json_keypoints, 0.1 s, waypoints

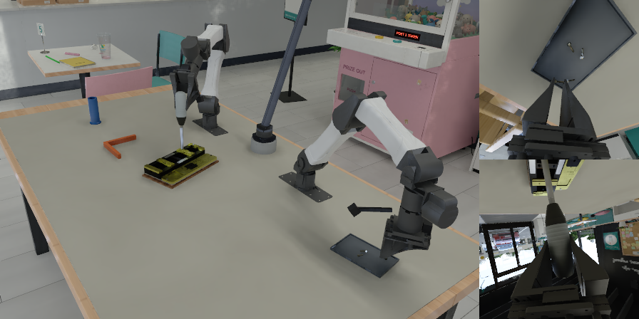R 305 -86 205, 66 56 -49, -65 76 0, 37. L 163 693 38, 1 3 -100, -83 -55 -2, 16. Camera 965 1171 723, -52 -72 -45, -82 58 3
{"right": {"points": [225.5, -154.0, 263.7, 323.6, -108.2, 204.7, 286.7, -64.7, 204.6]}, "left": {"points": [161.7, 690.2, 158.4, 147.9, 683.3, 38.0, 178.1, 703.3, 38.9]}}

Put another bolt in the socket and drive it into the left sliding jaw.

{"right": {"points": [226.3, -154.2, 264.3, 320.9, -104.2, 205.0, 290.0, -68.2, 205.0]}, "left": {"points": [161.0, 691.7, 159.8, 146.0, 693.0, 39.6, 179.1, 697.2, 40.2]}}
